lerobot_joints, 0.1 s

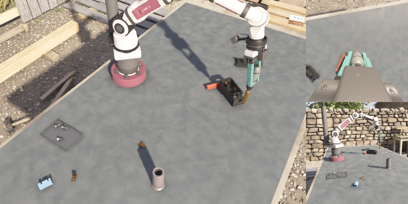R joints 34 45 62 -28 72 9, 447 -341 198, 11 -22 -97, -87 -49 1, 30. Camera -66 -1007 880, 13 67 -73, 98 -18 0
{"j1.pos": 34.5, "j2.pos": 44.6, "j3.pos": 61.6, "j4.pos": -27.7, "j5.pos": 72.5, "j6.pos": 8.8, "grip.pos": 38}

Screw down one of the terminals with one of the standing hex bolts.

{"j1.pos": 30.1, "j2.pos": 43.6, "j3.pos": 64.3, "j4.pos": -26.5, "j5.pos": 70.3, "j6.pos": 9.7, "grip.pos": 0}
